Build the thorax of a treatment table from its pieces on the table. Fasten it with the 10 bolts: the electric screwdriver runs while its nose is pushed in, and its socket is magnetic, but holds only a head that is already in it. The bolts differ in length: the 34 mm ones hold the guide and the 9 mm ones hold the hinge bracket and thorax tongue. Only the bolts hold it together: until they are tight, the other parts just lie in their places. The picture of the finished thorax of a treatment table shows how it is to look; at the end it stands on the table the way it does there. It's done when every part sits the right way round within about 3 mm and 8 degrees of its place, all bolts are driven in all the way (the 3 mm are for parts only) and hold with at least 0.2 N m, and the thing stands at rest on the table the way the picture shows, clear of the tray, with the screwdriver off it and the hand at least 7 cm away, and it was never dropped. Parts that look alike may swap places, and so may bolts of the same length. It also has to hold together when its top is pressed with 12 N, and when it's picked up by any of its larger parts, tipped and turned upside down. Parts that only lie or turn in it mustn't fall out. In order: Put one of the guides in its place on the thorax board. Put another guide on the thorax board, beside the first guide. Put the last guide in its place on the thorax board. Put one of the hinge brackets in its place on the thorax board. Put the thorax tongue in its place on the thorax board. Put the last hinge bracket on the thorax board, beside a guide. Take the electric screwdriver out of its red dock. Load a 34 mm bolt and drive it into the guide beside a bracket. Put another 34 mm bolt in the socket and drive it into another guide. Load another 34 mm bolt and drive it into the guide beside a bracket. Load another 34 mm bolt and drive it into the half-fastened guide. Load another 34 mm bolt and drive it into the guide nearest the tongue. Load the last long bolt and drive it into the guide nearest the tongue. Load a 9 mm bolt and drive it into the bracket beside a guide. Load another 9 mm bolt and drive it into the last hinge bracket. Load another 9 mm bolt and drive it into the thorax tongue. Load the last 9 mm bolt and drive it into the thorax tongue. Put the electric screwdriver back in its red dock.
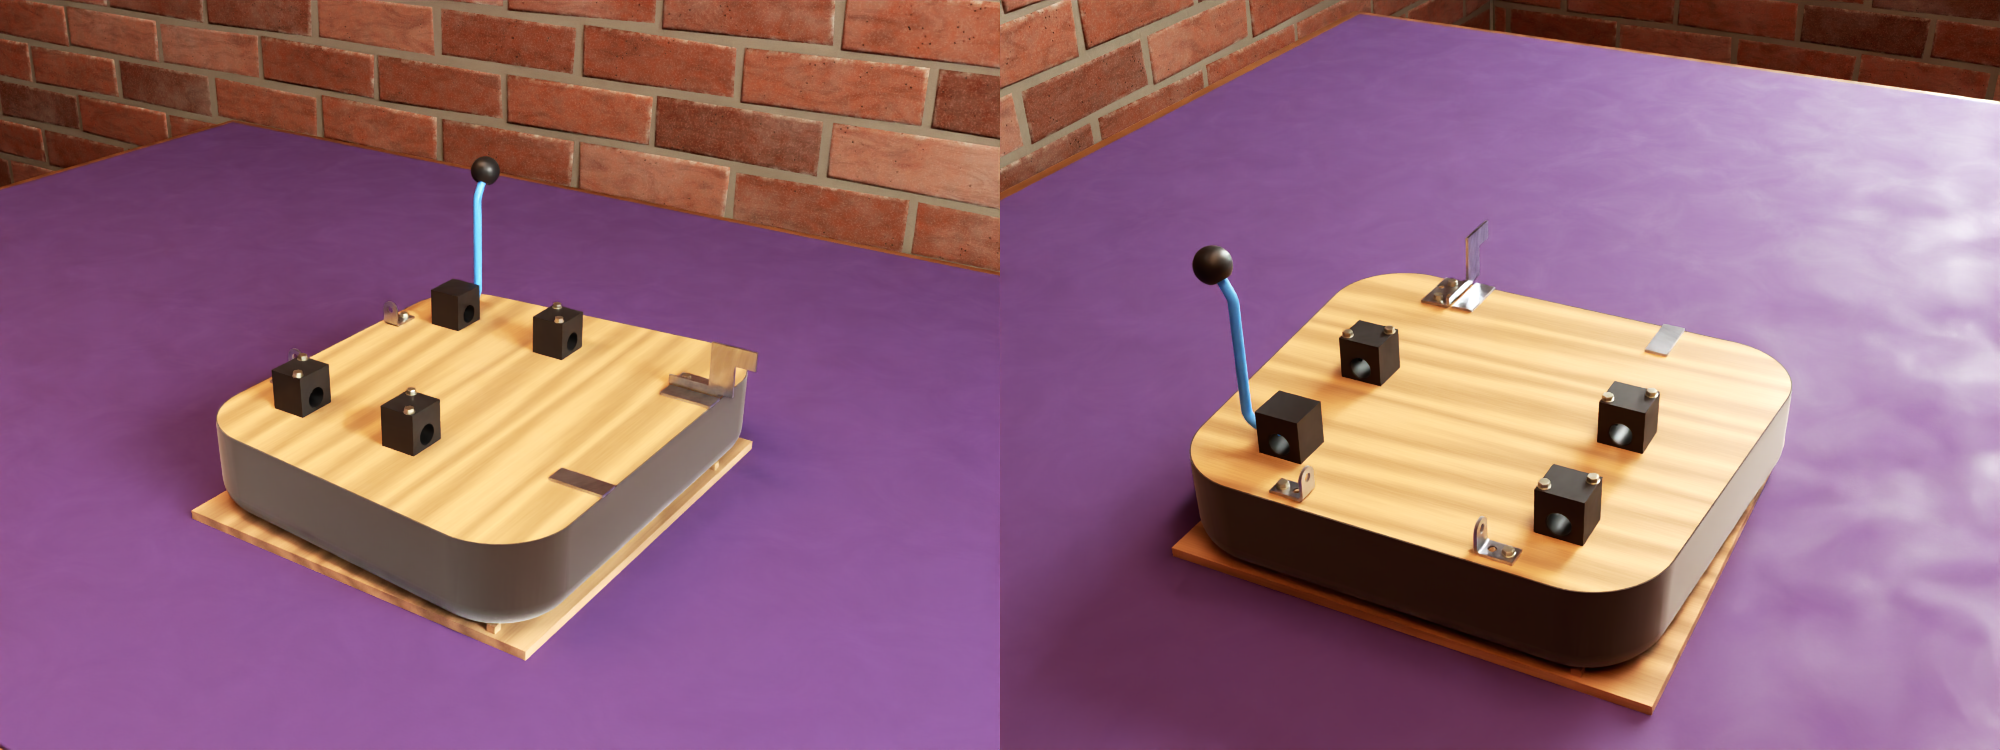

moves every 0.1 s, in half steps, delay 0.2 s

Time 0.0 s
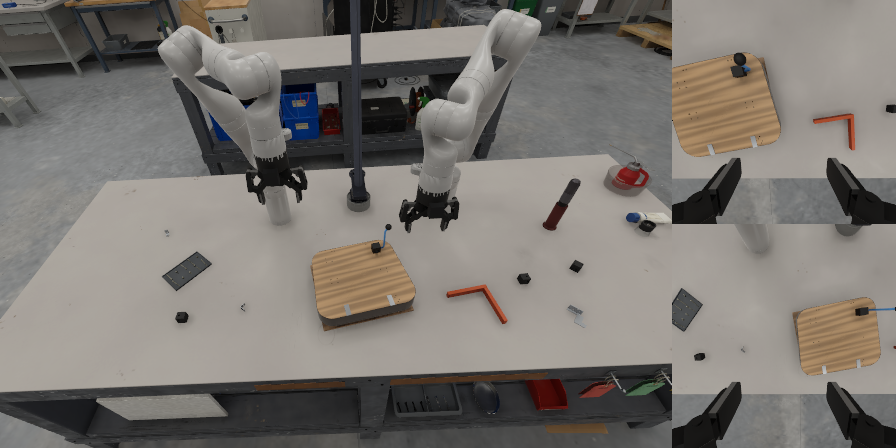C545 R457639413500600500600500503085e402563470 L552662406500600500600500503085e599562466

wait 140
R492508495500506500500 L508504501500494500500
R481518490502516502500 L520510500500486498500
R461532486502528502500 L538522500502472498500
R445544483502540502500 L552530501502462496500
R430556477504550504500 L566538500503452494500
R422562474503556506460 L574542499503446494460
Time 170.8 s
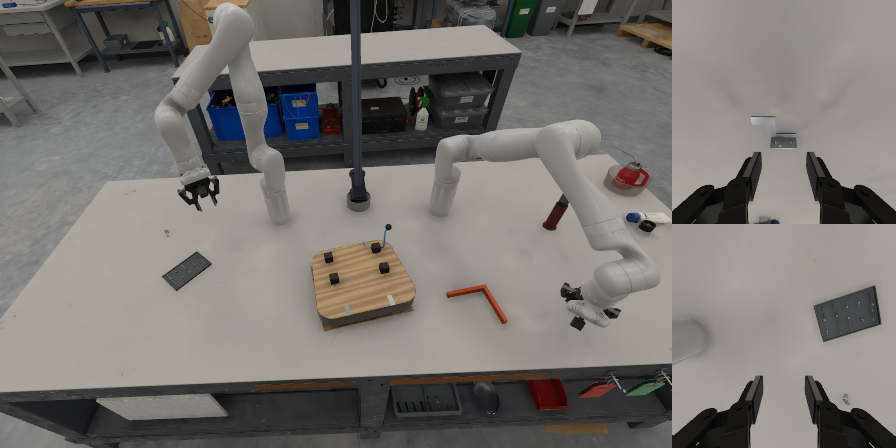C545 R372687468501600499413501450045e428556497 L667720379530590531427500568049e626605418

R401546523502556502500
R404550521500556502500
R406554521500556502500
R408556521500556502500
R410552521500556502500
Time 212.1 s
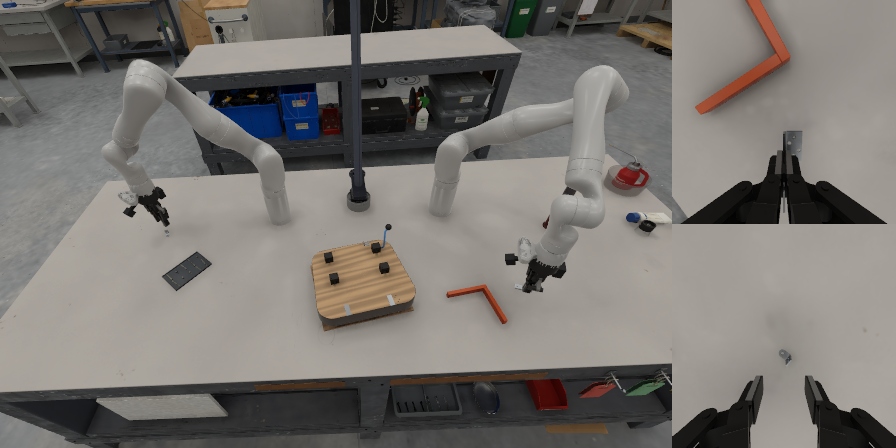C545 R318715480500600500417500556045e372580464 L632718394500600500537500593001e658593453

L395480490500530500500
L394482494502530502500
L394484494500530502500
L396486494500528500500
L396486494500530500500e450508457
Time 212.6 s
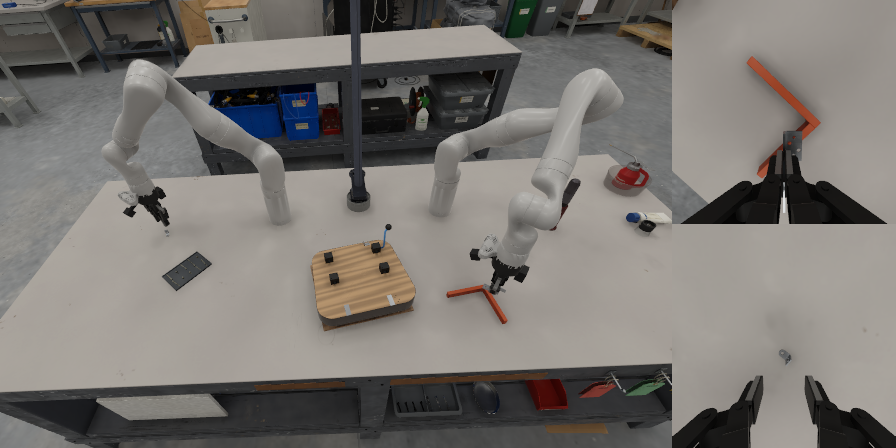C545 R318715480500600500417500556045e372580464 L604713391500600500560500580001e646591442

L398484492500530500500
L396486490500528500500
L393484490500528500500
L394486490500530500500
L395486490500530500500e436520456
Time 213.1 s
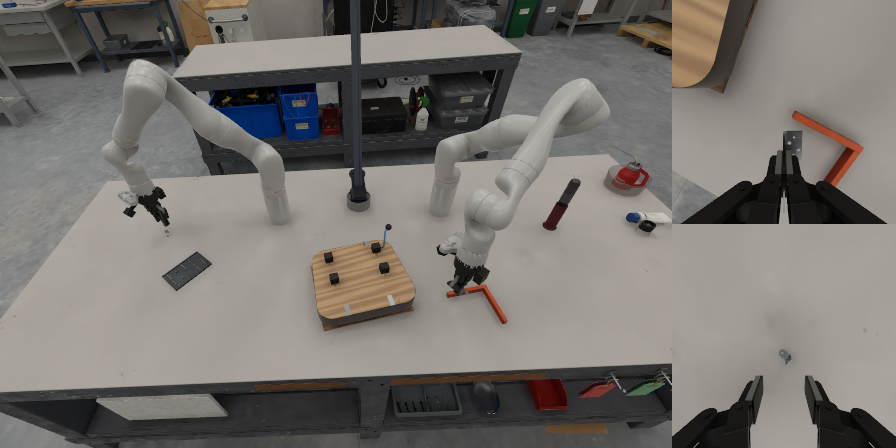C545 R318715480500600500417500556045e372580464 L577709389500600499579500561001e632592431

L395482488500530500500
L399480486500528500500
L403480485500526500500
L411486487500524500500
L427494491500520500500
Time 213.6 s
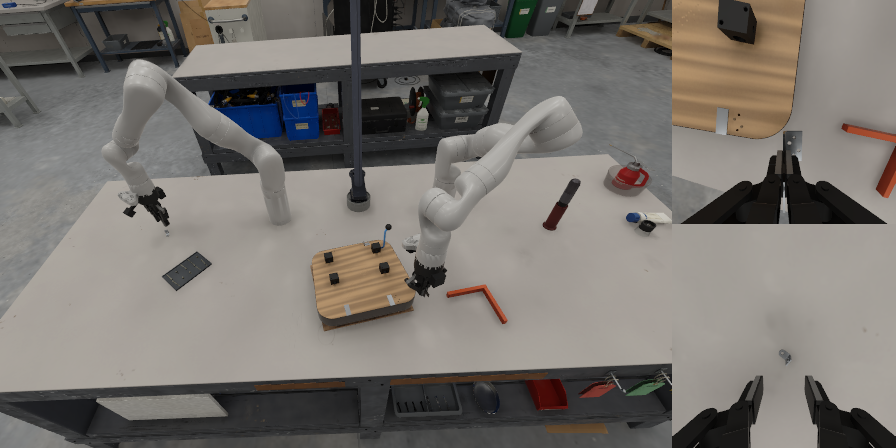C545 R318715480500600500417500556045e372580464 L552705386500600500592500540001e614597420

L450502495498514500500
L476514498
L494516499500502502500
L502512500
hold
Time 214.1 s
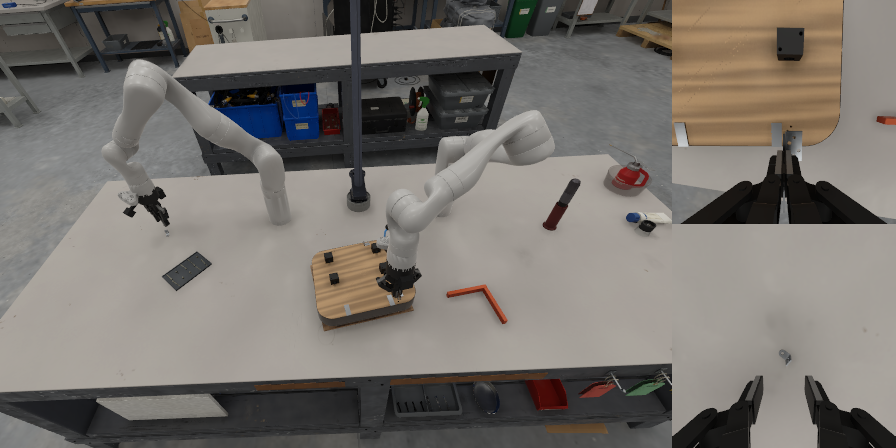C545 R318715480500600500417500556045e372580464 L533703384501600500597500523001e601601415

hold
hold
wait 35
L500508500
L500520500
L500526500500502498500e499518488
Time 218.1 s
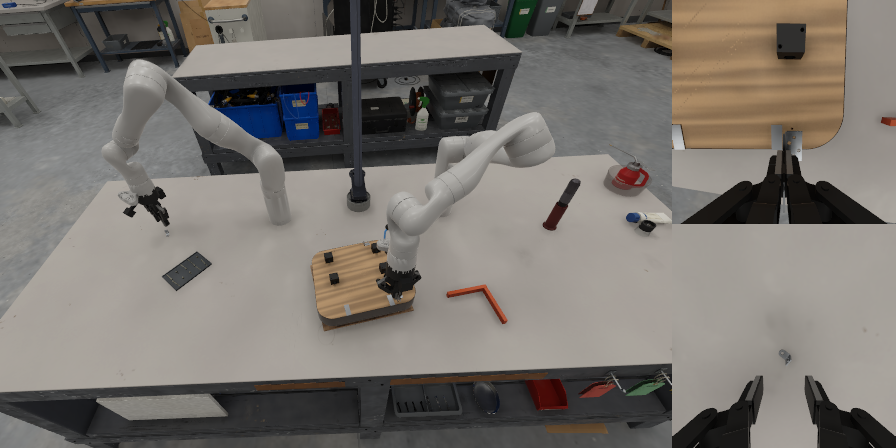C545 R318715480500600500417500556045e372580464 L533705384500600500597500523001e601602415

L500522500
L500514500
L500510500
L500510500
L500508500
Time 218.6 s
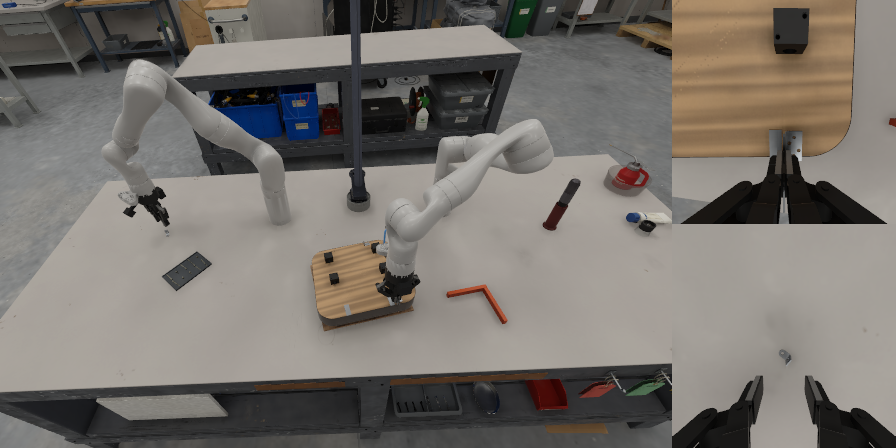C545 R318715480500600500417500556045e372580464 L533710383501600500598499522001e601605413

L498506500
L498504500
hold
L500504498
hold
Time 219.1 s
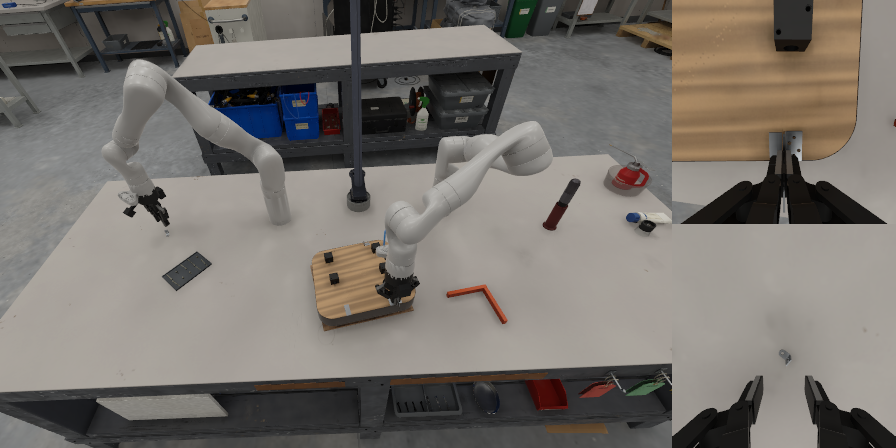C545 R318715480500600500417500556045e372580464 L533712383501600500598499522001e601606412

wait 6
L500502498
L500502498500500500514
L500500498500500500504
hold
hold
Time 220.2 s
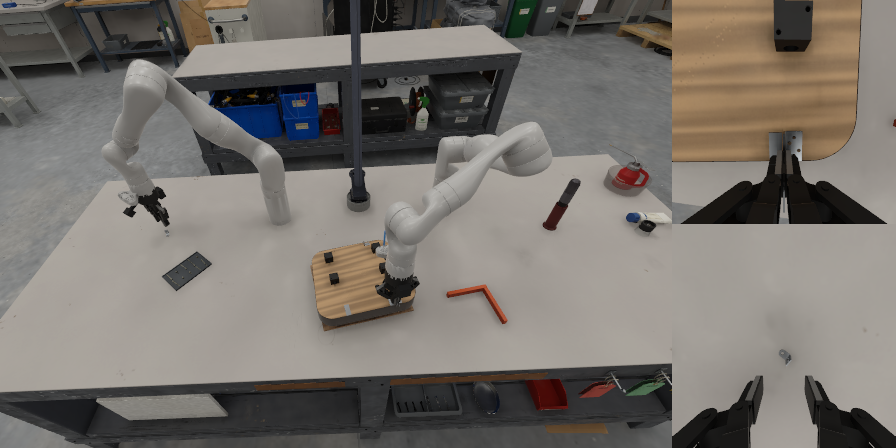C545 R318715480500600500417500556045e372580464 L533712383501600501598499522001e600606412

hold
hold
hold
L500500500
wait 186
R500500500500496500500 L500492500
R498500500498490500500 L500476500
R498500500498480500500 L500454498
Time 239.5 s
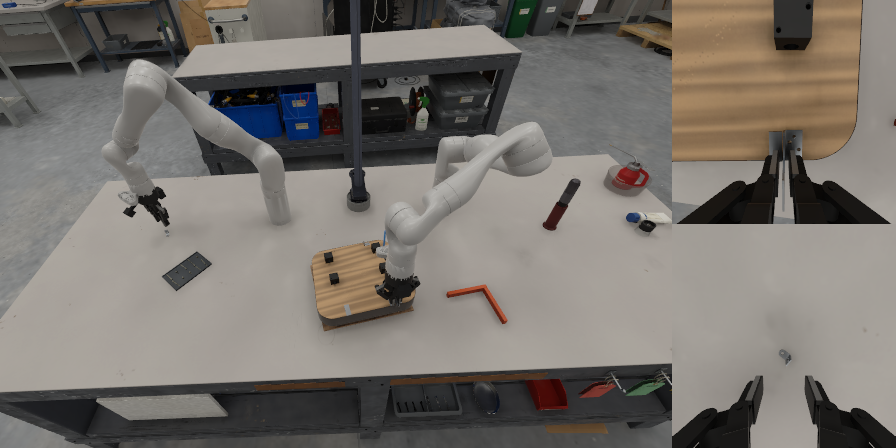C545 R318715480500600500417500556045e372580464 L533712383501600500598499522010e601606412

R496498500498468500500 L500434498500498500500
R496500496496456500500 L512420503500492500540
R496500500494450499500 L529418515500484500540
R496500498494446499480 L550424525500474500540
R496500496494444499500 L559426534500468500529e551442557
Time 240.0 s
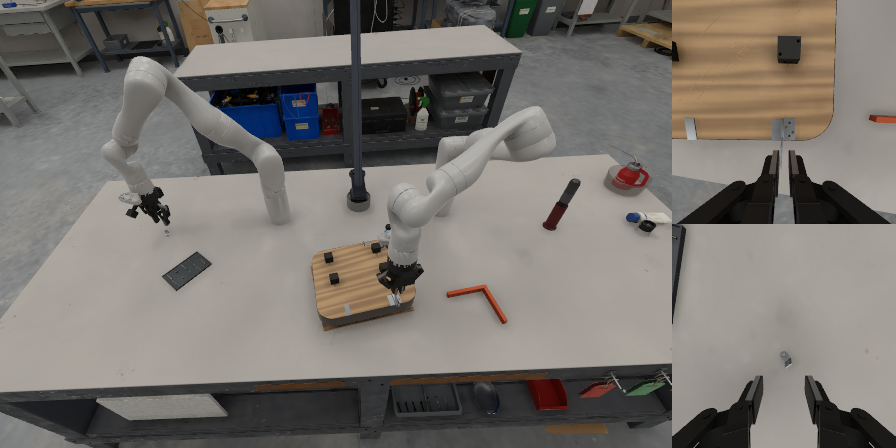C545 R317715479500600498406501535045e371579468 L533698383500600500597500524010e602599416

R498502496494446501500 L567424539500464500500
R498502498494450501500 L572426541502462500500
R498506498494460501500 L575428539502462500500
R496518498496470500500 L575432537502462500500
R498528498498482500500 L578436542502462498500
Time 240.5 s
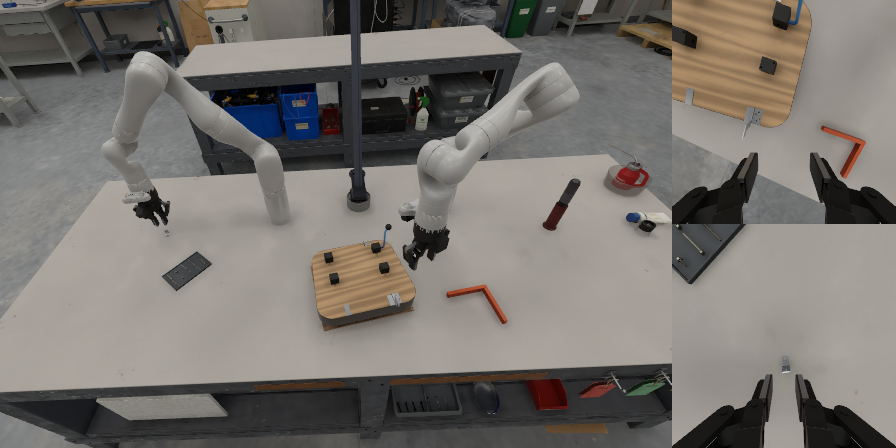C545 R316715478502600493402501482025e368578477 L551676393500600499584500554056e614583434

R500524496498492500500 L586442549502460498500
R502516500 L589448551502456500500
L588456547500454500500e524460607
L590464545500454500500
L590468547502452500500
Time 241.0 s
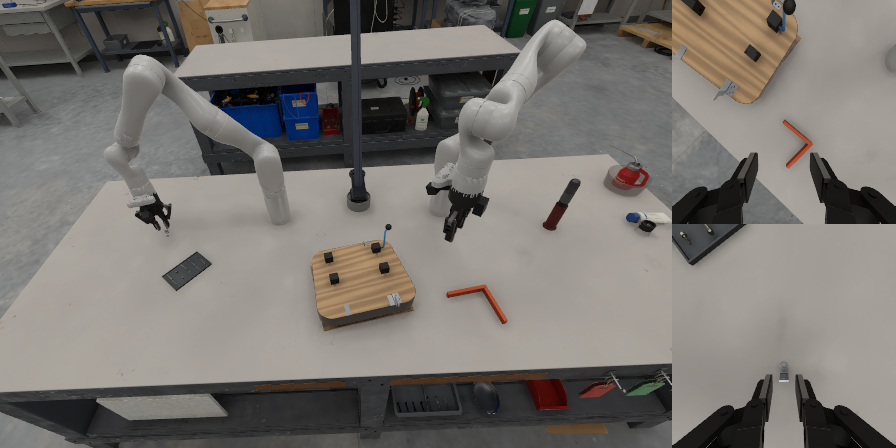C545 R316720478503600492404501471025e364581480 L571662404501600500562500579056e623569460

L592476547502452500500
L592486549502452500500
L593494551502452498500e433472594
L595496555502452498500e391472584
L597496556500450500500
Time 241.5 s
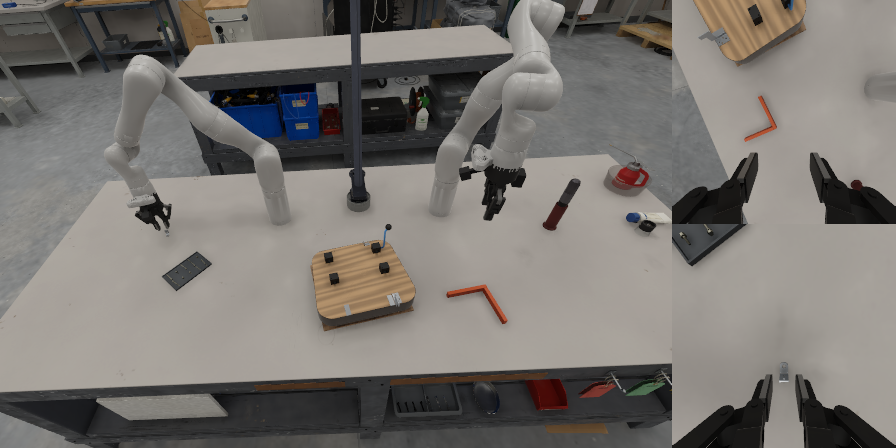C545 R316720478503600491404501471025e364581480 L597654418500600500518500598056e622560489

L599494554500450500500
L600494550500450500500
L602496546500450500500
L602502546500450500500
L598506550502450500500
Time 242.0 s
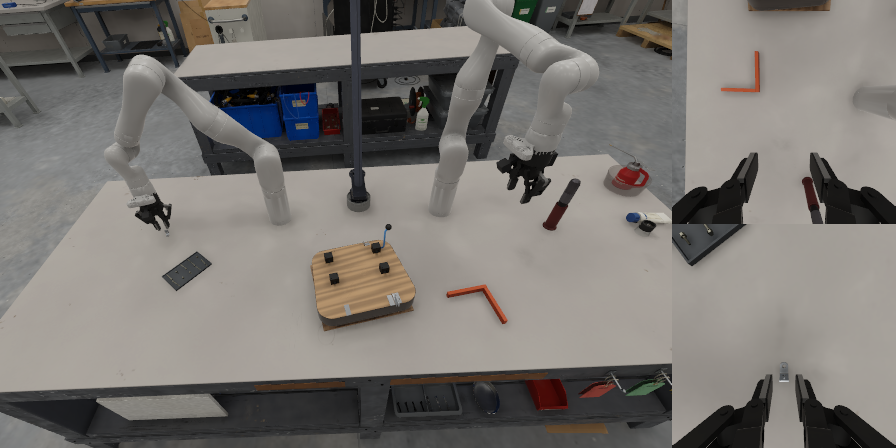C545 R316720478503600491404501471025e364581480 L623653432501600500473500596056e597556503

L597510554502450498500
L598512550500450498500
L596514548500452498500
L593518551500452498500
L591522555500452498500
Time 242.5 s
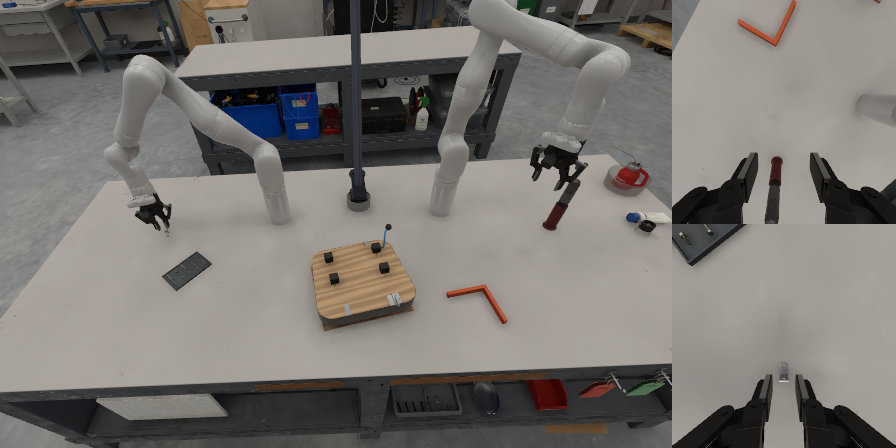C545 R316720478503600492404501471025e364581480 L649655445500600500433500574056e599556503

L591526555500450500500
L591526551500452500500e563510512
L592526547500452498500
L588528545500454498500
L584532542500458498500
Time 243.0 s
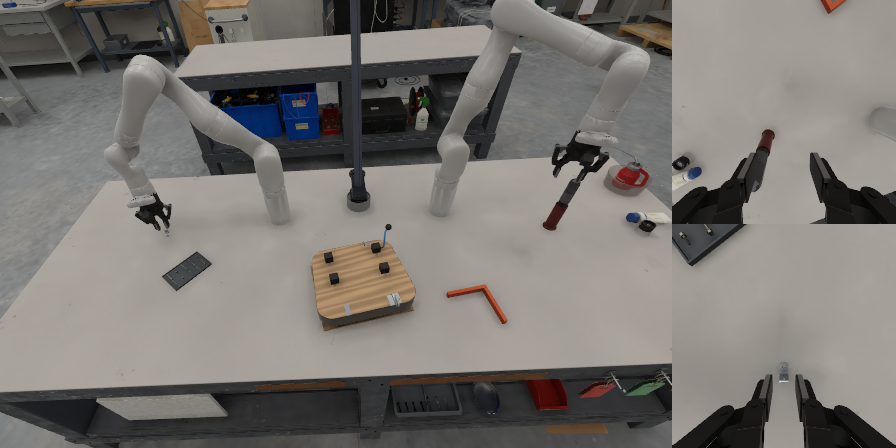C545 R316720478503600492404501471025e364581480 L673662459500600500407499538056e614558505

L573534539500462498500
L561528532500468498500
L548520525500476498500
L530512517500484500500
L515506510500492498500
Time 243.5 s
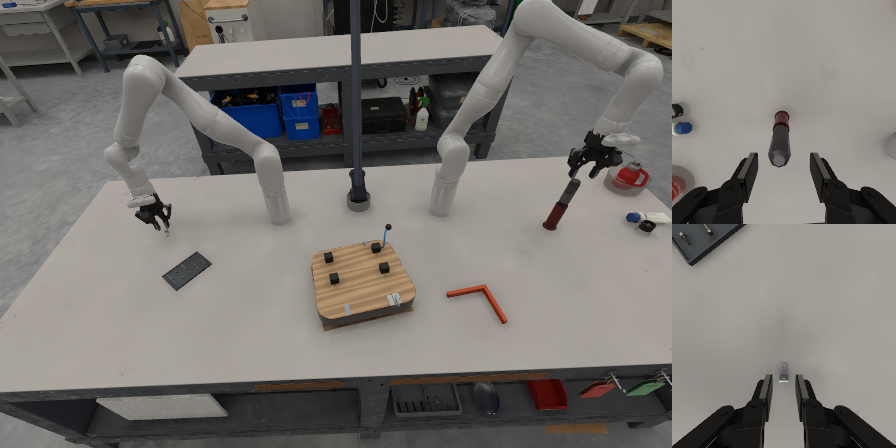C545 R316720478503600492404501471025e364581480 L691669468500600500400500505056e629562507

L506502505502496498500
hold
hold
hold
L500500500
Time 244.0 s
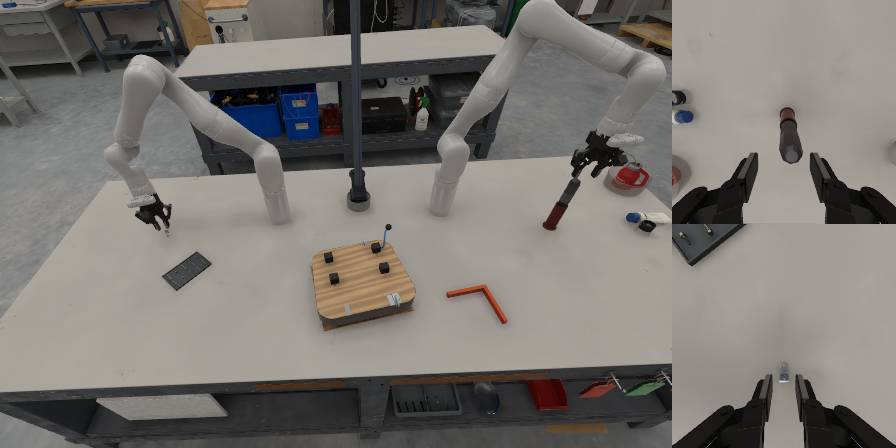C545 R316720478503600492404501471025e364581480 L696671471500600501400500497056e632563507

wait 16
R500504498
R500512498
R500520498
R500524500
R500524500
R502520500
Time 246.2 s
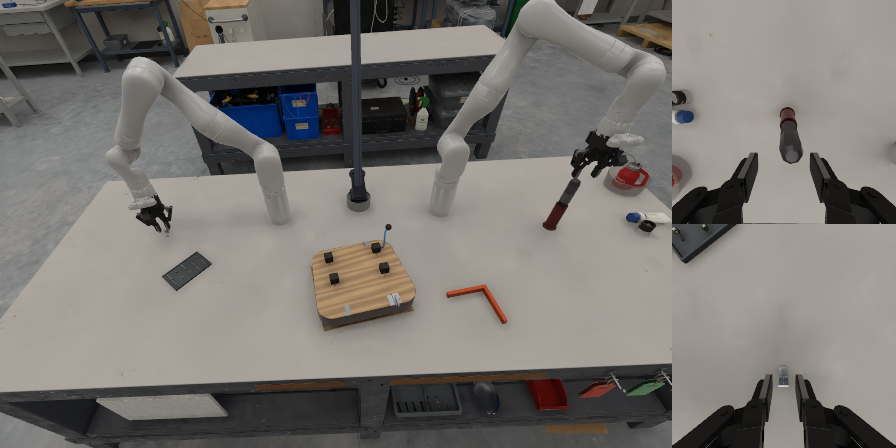C545 R316723478503600492404501471025e363582480 L696671471500600501400500497056e632563507

R500512500
hold
R502502500
hold
hold
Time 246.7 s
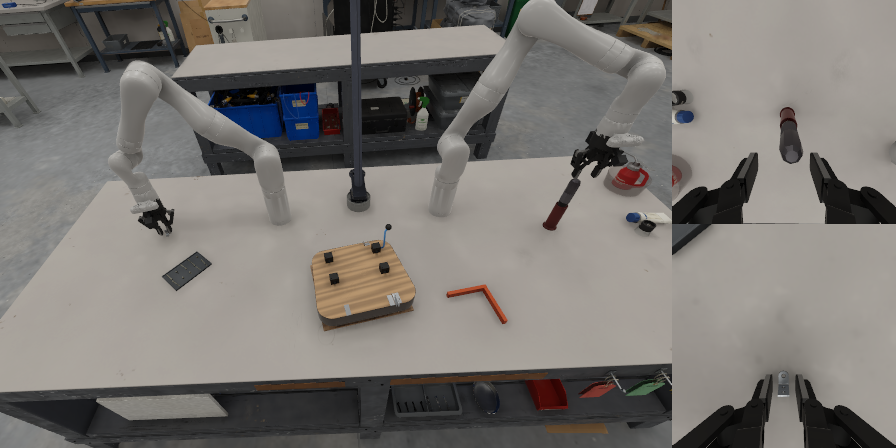C545 R316727478503600492404501471025e360584480 L696671471500600501400500497056e632563507

hold
hold
hold
R500500500500500500481
hold
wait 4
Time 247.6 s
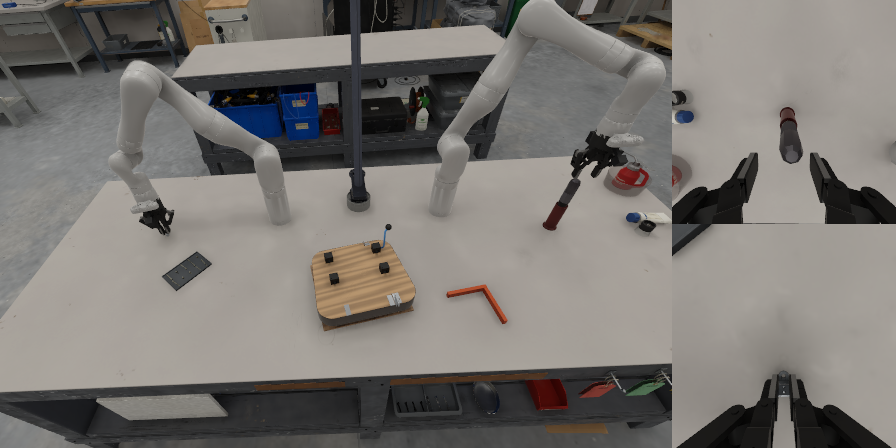C545 R316727478503600492404501471011e360584480 L696671471500600501400500497056e632563507

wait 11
R500496500
R500484500e511492493
R498470496496500500500
R502464478484502496500
R510470459471502493500
R516484441457504490500
R517498431447506489500
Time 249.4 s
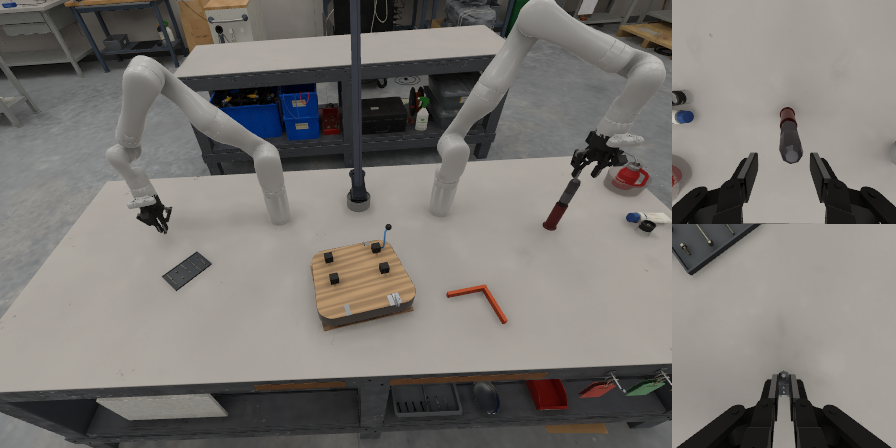C545 R316722476504599487404500472011e363581482 L696671471500600501400500497056e632563507

R517506425441506488500
R518506423441506486500
R515506425441506486500
R513506427441504486500e439588588
R511506433445504487500
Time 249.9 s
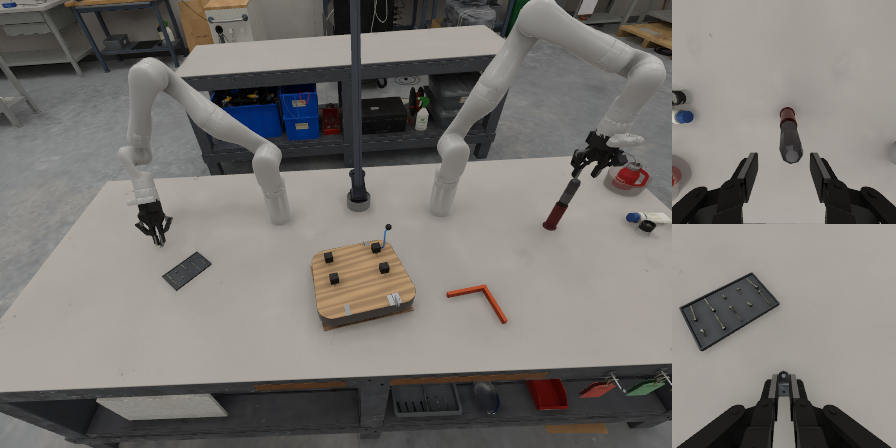C545 R321721458512583446403499476011e354588504 L696671471500600501400500497056e632563507

R510506439451504487500
R509514453463504490500
R507522467473504493500
R504522482
R503520494
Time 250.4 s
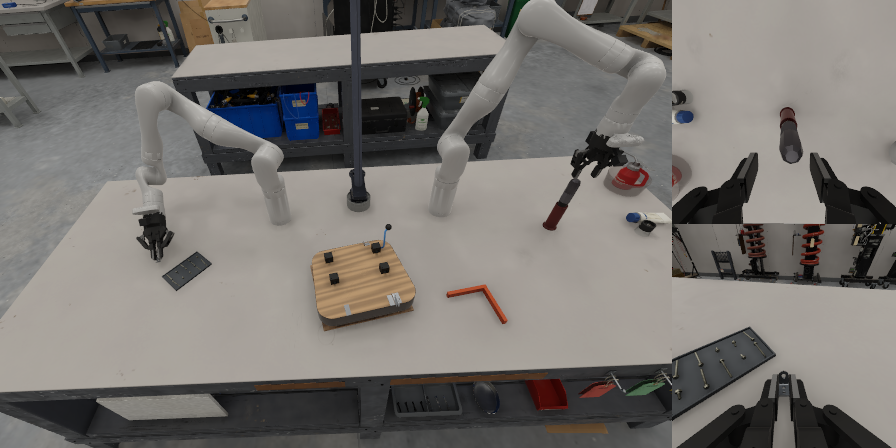C545 R324723441518551416402500479011e341611521 L696671471500600501400500497056e632563507

hold
hold
hold
hold
hold
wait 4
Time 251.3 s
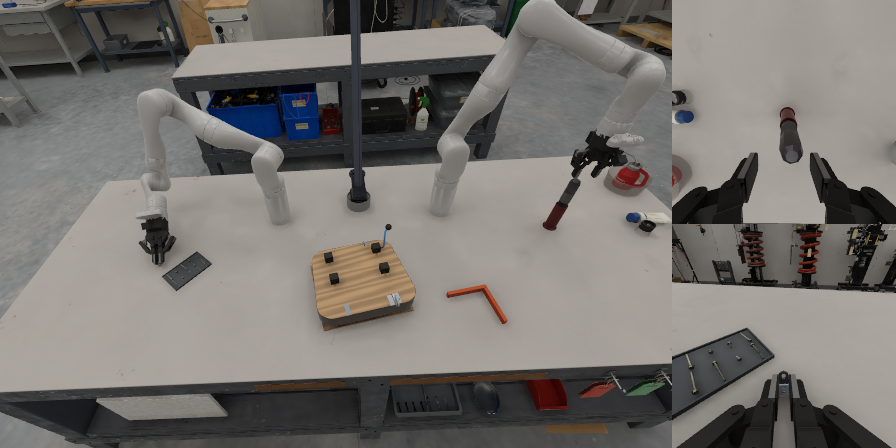C545 R325727439518546413402500480011e338618524 L696671471500600501400500497056e632563507

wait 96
R500502500
R500506500
R500508500
R500508502
R498506502
hold
R500502500
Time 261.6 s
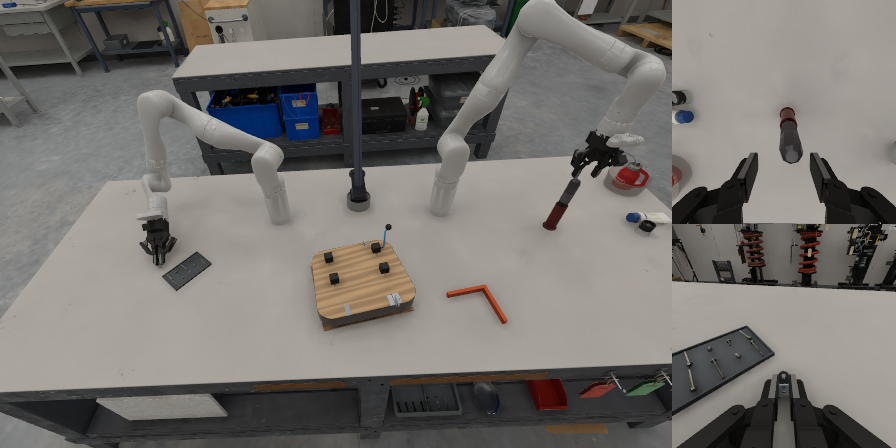C545 R325728439518546413402500480011e337619524 L696671471500600501400500497056e632563507

R500502500500500500500
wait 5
R500500502
R500500502500500500514
hold
hold
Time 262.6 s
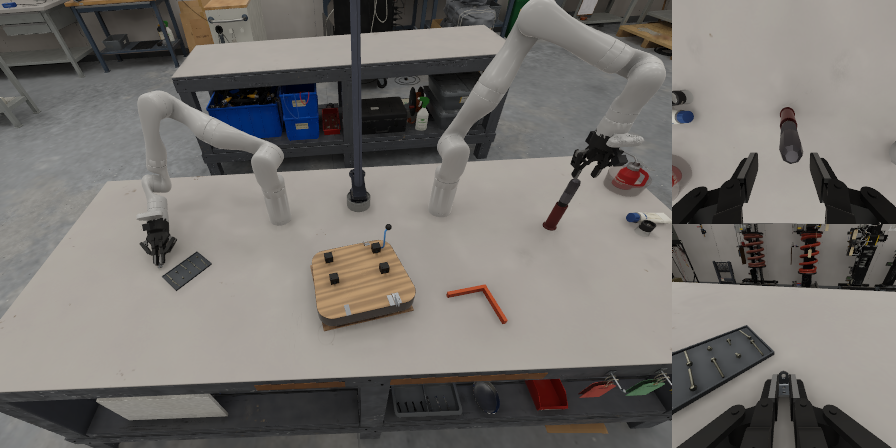C545 R324728439518545413402500480011e337620525 L696671471500600501400500497056e632563507

hold
R500498500
hold
hold
hold
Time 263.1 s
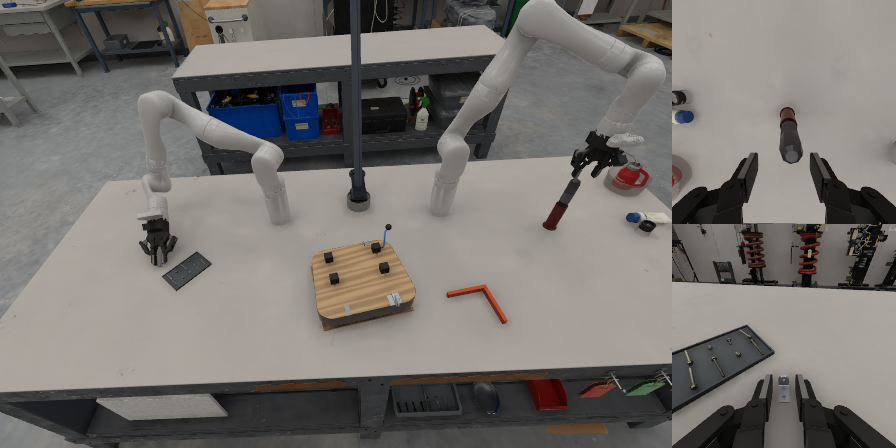C545 R324728440518545413402500480025e337620525 L696671471500600501400500497056e632563507

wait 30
R499488506
R499474512502502498500
R497470512509508487500
R499476506517516473500
R500484500521520466500e514448441
R498494500524524464500
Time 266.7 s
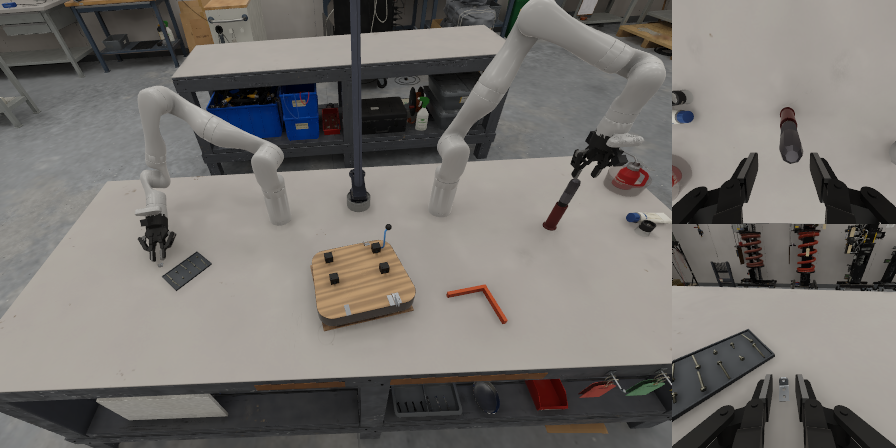C545 R324724442517547413402505483025e339614524 L696671471500600501400501497056e632563507

R501498494523524466500
R502498496523526468500
R500496496523526468500
R500498498523528468500
R500500496523528470500
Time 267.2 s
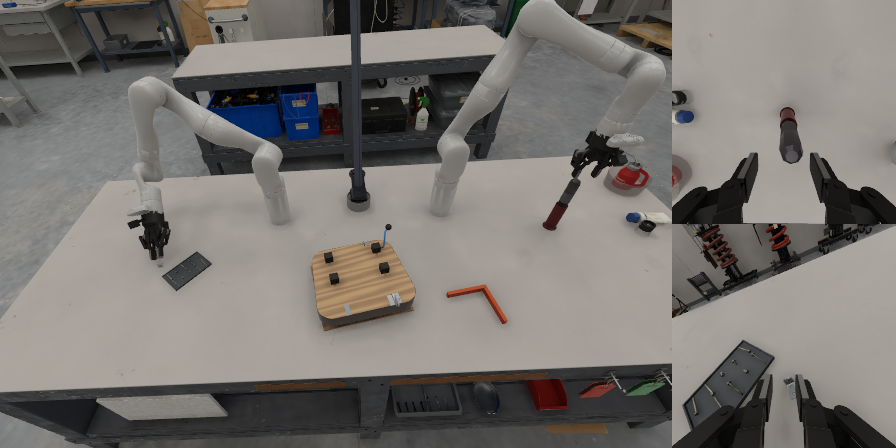C545 R324722441516558420407536508025e343603510 L696671471501600501400501497056e632563507

R500500498523530470500
R500498498521530472500
R502496496521530474500
R502498496521530474500
R500496496520530476500
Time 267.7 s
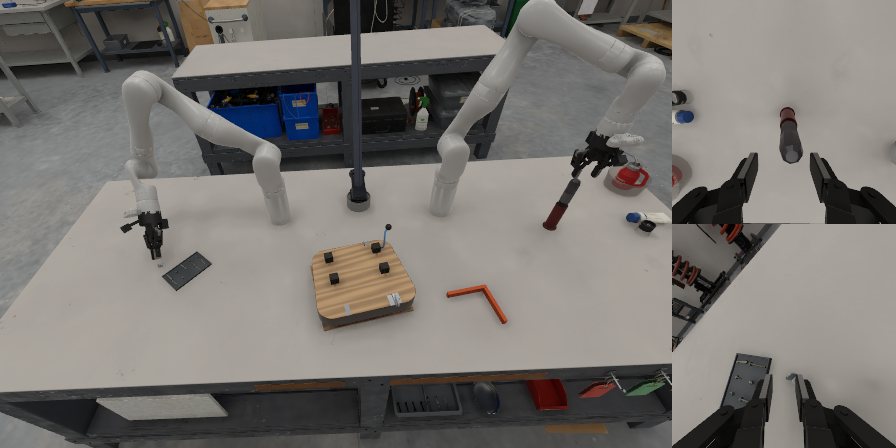C545 R324722441514569429424554537025e348595498 L696671471501600501400501497056e632563507

R500500498520530476500
R498498498520532478500
R500498498520532480500
R500496496520532482500
R502498498520532482500
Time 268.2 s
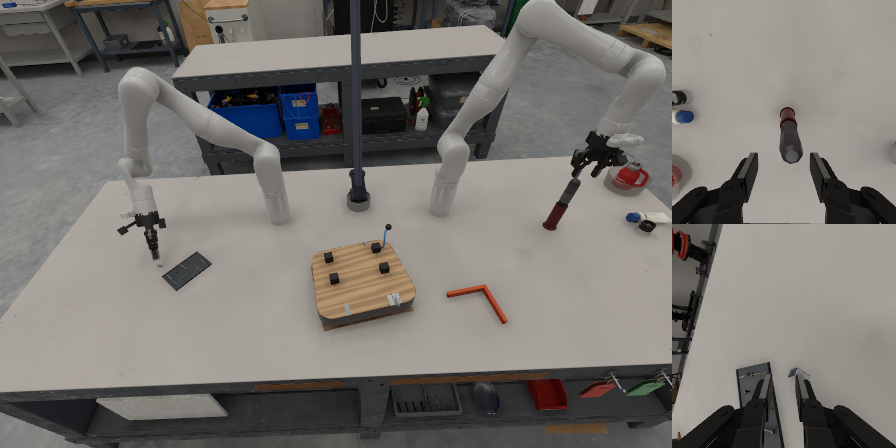C545 R325721440512579439456559568025e353589486 L696671471501600501400501497056e632563507

R500500498518532482500
R500498498518534482500
R500498496518534484500
R500496496517534486500
R500498498517534486500
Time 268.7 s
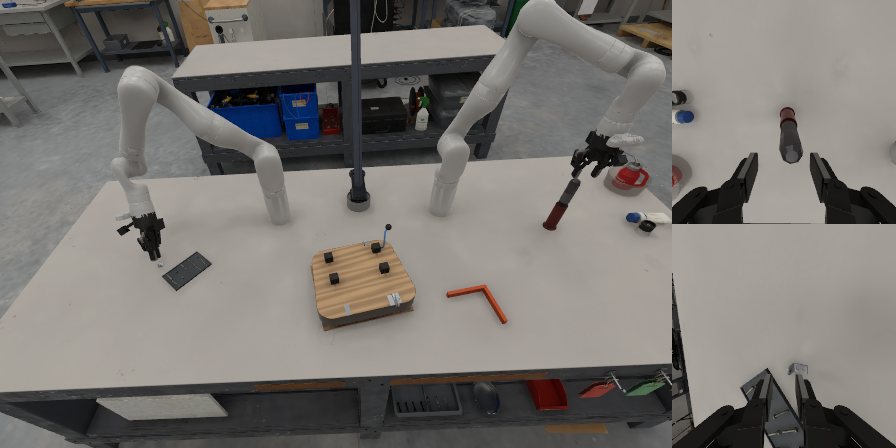C545 R325720440510586450489551585025e360586475 L696671471501600501400501497056e632563507

R500498498517534486500
R500500498517534486500
R500498496517534488500
R500498498517536490500
R500498498517536490500
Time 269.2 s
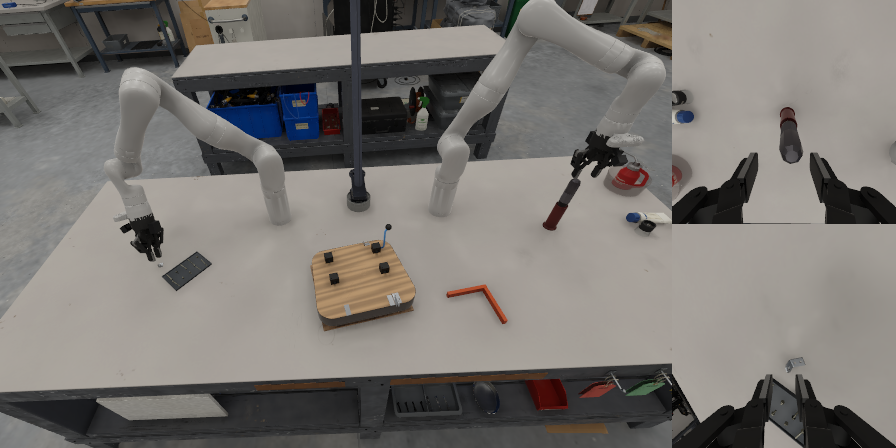C545 R325720439507592461524537590025e366584464 L696671471501600501400501497056e632563507

R500498500519540490500e535512429
R502500498519546490500e546524404
R502498496521548492500e551536392
R500498498521550492500e551546392
R500496496521550494500e552556395
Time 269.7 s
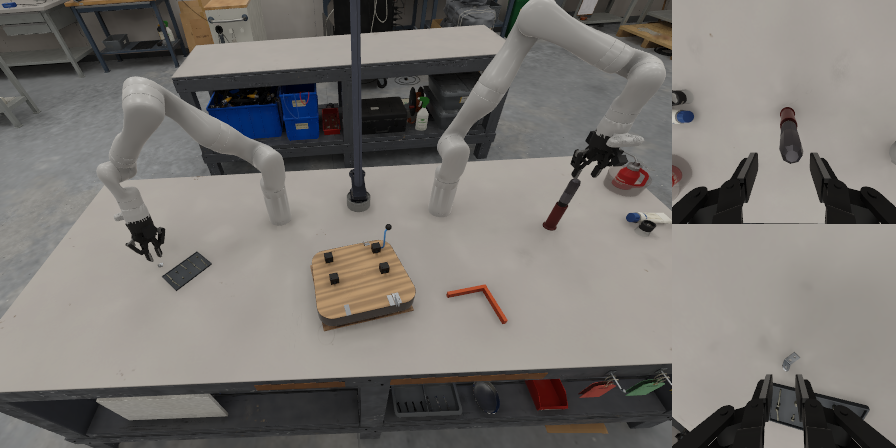C545 R325719438505596473558519579025e375586448 L696671471501600501400501497056e632563507

R500498498520550496500e550568396
R501498494518550496500e550576402
R500500498518550498500e545582412
R500504498516544500500e537574431
R500516496514536499500
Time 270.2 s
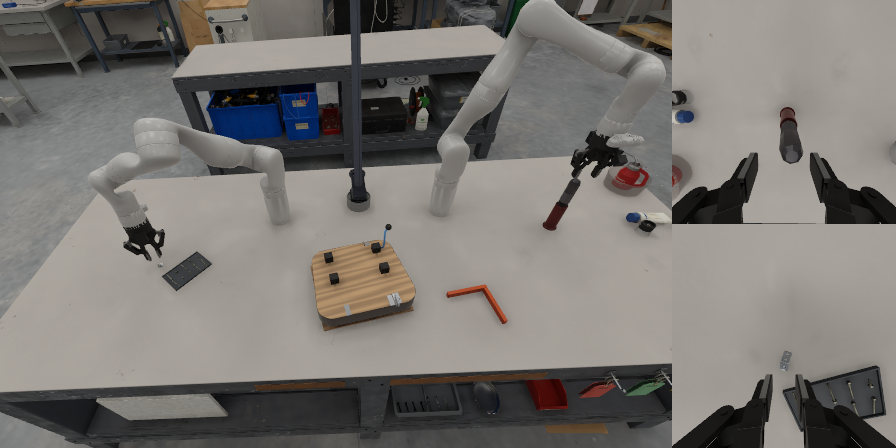C545 R326718438501599490589504546025e389600421 L696671471501600501400501497056e632563507

R500524498510524499500e508532477
R500528500504512500500
R500522500
R500512502500500500500
hold
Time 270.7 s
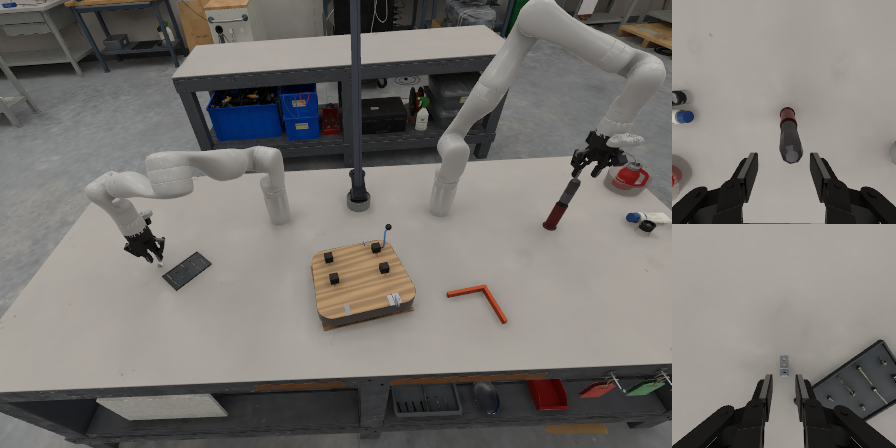C545 R326721437499600500598501520025e394613411 L696671471500600501400501497056e632563507

R500500500
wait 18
R500502500
R500510500500498500500
R502522500500496500500
R502528502
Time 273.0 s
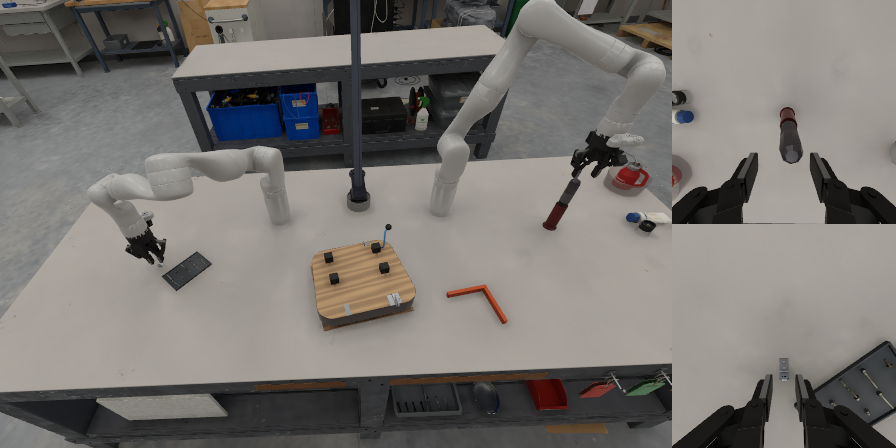C545 R326723437499600500598501520025e394613410 L696671471500600501400500497056e632563507

R500526502500498500500
R498516502500498500500
R500510500
R500506500
R500506502
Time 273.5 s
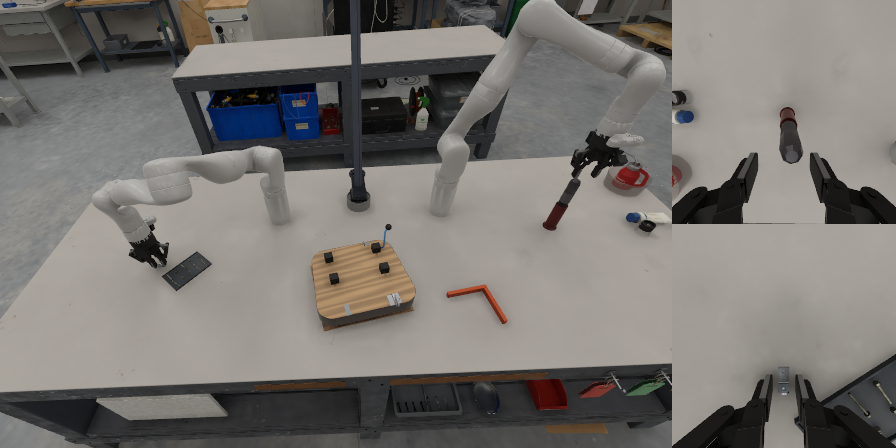C545 R326729437500600500598500522025e392616410 L696671471500600501400500497056e632563507

R500504502
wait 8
R502502502
hold
R502502502502500500481
hold
hold
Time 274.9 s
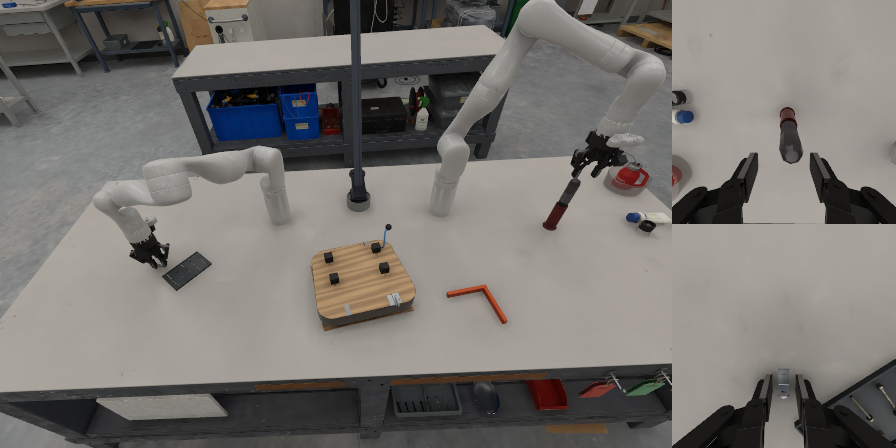C545 R326730437500600500597500522025e391617409 L696671471500600501400500497056e632563507

R498502500
hold
hold
hold
hold
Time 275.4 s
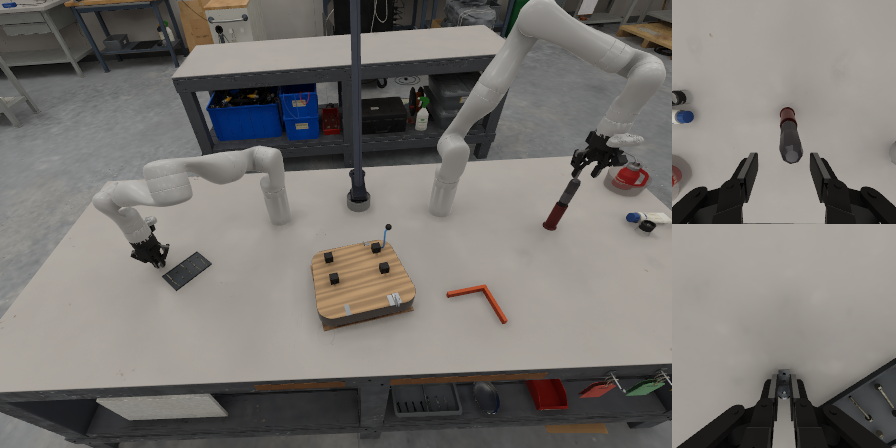C545 R326729437500600501597500522011e392617409 L696671471500600501400500497056e632563507

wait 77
R500496500
R500484498
R504470496498492502500
R510462499500476500500
R518466502500462500500
R526476501500450500500e514434538
